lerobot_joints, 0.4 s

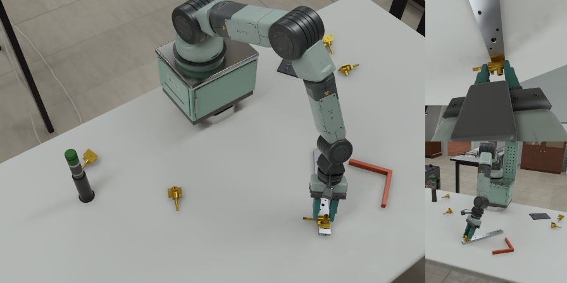R joints -9 61 1 94 -64 20 -71, 572 2 44, 31 -25 -92, 63 78 1, 35. Camera 962 -648 1276, -50 35 -79, 57 82 0
{"j1.pos": -9.1, "j2.pos": 60.8, "j3.pos": 1.1, "j4.pos": 93.9, "j5.pos": -64.5, "j6.pos": 20.2, "j7.pos": -70.8, "grip.pos": 37}

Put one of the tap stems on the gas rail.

{"j1.pos": -9.3, "j2.pos": 60.9, "j3.pos": 0.8, "j4.pos": 93.8, "j5.pos": -64.6, "j6.pos": 20.0, "j7.pos": -70.5, "grip.pos": 50}
